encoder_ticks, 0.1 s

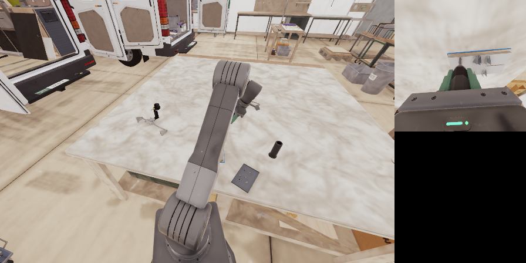R joints 31 58 49 21 81 -116, 612 -316 152, 8 37 -93, -98 18 -2, 32. Torso joints 448. Base. Camera -85 -14 735, 72 -10 -68, -13 -99 0
2406,2710,2607,2291,2966,725,32,448,0,0,2048

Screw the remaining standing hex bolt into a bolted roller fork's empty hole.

2406,2711,2606,2286,2964,726,23,449,0,0,2048
